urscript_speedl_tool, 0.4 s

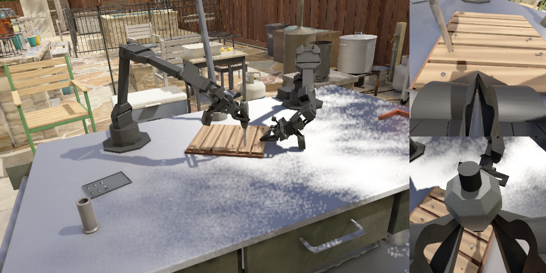R 120 432 1098, 69 71 15, 21 0 -98, 31. L 192 542 1132, -79 57 23, 28 0 96, 0. Camera 574, -3 41 91, 100 8 0

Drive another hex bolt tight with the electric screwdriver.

speedl(in_tool([-0.003, -0.002, 0.003, 0.00, 0.00, -0.02]), a=5) # right
rq_move(152) # right
speedl(in_tool([0.000, 0.000, 0.000, 0.00, 0.00, 0.00]), a=5) # left
rq_move(255) # left
